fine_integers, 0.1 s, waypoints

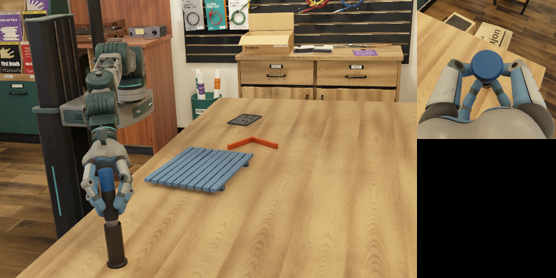R 456 -770 906, 32 -62 -71, -86 12 -50, 32, tips 0 -25 157, 25 0 157, 0 26 157, -26 0 157. Base. Camera 994 -1667 1400, -30 90 -32, 95 30 -5
45592,-76995,90589,16565,-22641,11339,3162,0,-2479,15657,2498,0,15652,0,2584,15697,-2587,0,15722,0,0,0

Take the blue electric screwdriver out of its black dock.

45621,-77088,90711,16546,-22626,11385,1711,0,-1106,14968,327,0,14573,0,245,14496,-172,0,14476,-10,2,1
